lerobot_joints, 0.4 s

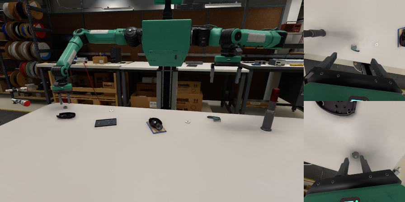R joints 38 93 -74 96 -91 54 -27, 375 -651 806, 0 0 -100, 52 -85 0, 36. L joints 77 73 -79 129 -94 92 -124, 431 329 1002, 0 0 -100, 0 -100 0, 110. Torso joints 668. Base. Camera 1291 103 1170, -93 -16 -33, -17 99 0
{"right_j1.pos": 38.2, "right_j2.pos": 93.1, "right_j3.pos": -74.2, "right_j4.pos": 96.2, "right_j5.pos": -91.3, "right_j6.pos": 53.9, "right_j7.pos": -27.4, "right_grip.pos": 33, "left_j1.pos": 77.0, "left_j2.pos": 72.5, "left_j3.pos": -78.5, "left_j4.pos": 129.1, "left_j5.pos": -93.7, "left_j6.pos": 91.5, "left_j7.pos": -123.9, "left_grip.pos": 100, "t1.pos": 668.2, "forward.pos": 0.0, "left.pos": 0.0, "turn_left.pos": 0.0}

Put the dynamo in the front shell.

{"right_j1.pos": 37.7, "right_j2.pos": 92.3, "right_j3.pos": -72.7, "right_j4.pos": 94.4, "right_j5.pos": -90.6, "right_j6.pos": 55.0, "right_j7.pos": -62.3, "right_grip.pos": 33, "left_j1.pos": 77.0, "left_j2.pos": 72.5, "left_j3.pos": -78.5, "left_j4.pos": 129.1, "left_j5.pos": -93.7, "left_j6.pos": 91.5, "left_j7.pos": -123.9, "left_grip.pos": 100, "t1.pos": 668.2, "forward.pos": -0.1, "left.pos": 0.1, "turn_left.pos": 0.0}
